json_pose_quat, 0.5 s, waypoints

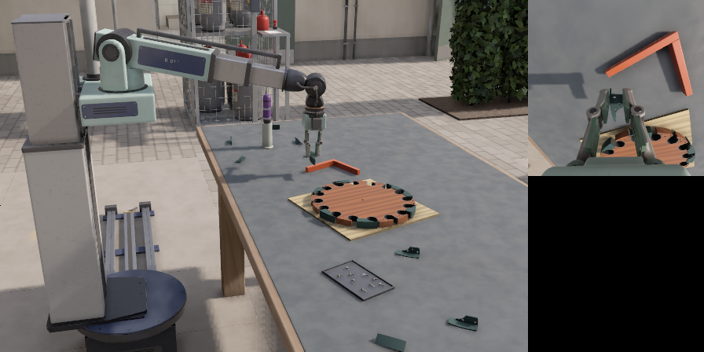R 662 -179 82, -1 0 -100, 100 -7 -1, 20. Base. Camera 107 -1971 728, 20 91 -37, 98 -21 -1
{"arm": {"position": [0.662, -0.179, 0.082], "rotation": [0.004, -0.731, -0.683, 0.003], "gripper": 0.020}, "base": [0.000, 0.000, 0.000]}

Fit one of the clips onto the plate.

{"arm": {"position": [0.715, -0.243, 0.098], "rotation": [-0.003, -0.928, -0.374, 0.004], "gripper": 0.018}}
